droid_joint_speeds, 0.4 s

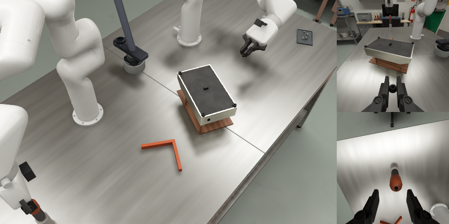R joints -1 2 -54 113 2 66 -136, 340 -718 246, 0 0 -100, -99 16 0, 55. L joints 76 -57 -96 139 7 61 -111, 408 276 163, -10 -91 -39, -99 12 -1, 14. Camera 857 -725 1065, -41 46 -79, 74 67 0

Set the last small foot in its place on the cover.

[0.00, 0.00, 0.00, 0.00, 0.00, 0.00, 0.00, 0.38, 0.81, -0.45, -0.35, -0.47, -0.04, 0.67, -0.12, 0.91]
